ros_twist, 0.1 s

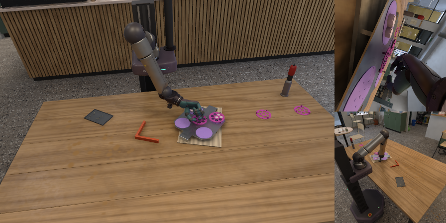R 537 235 61, 86 25 -44, -28 96 0, 7, tips 17 31 106, 18 62 108, 6 44 74, -10 40 66, -21 39 59. Base. Camera 1452 13 877, -78 5 -62, 10 99 -4

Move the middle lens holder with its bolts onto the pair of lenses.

twist: {linear: {x: 0.000, y: 0.000, z: 0.000}, angular: {x: 0.00, y: 0.00, z: 0.00}}
gripper: {position: 0.007}
thumb: {thumb_x: 0.000, thumb_y: 0.000, thumb_z: 0.000}
index: {index_x: 0.000, index_y: 0.000, index_z: 0.000}
middle: {middle_x: 0.000, middle_y: 0.000, middle_z: 0.000}
ring: {ring_x: 0.000, ring_y: 0.000, ring_z: 0.000}
little: {little_x: 0.000, little_y: 0.000, little_z: 0.000}
cmd_vel: {linear: {x: 0.000, y: 0.000}, angular: {z: 0.00}}
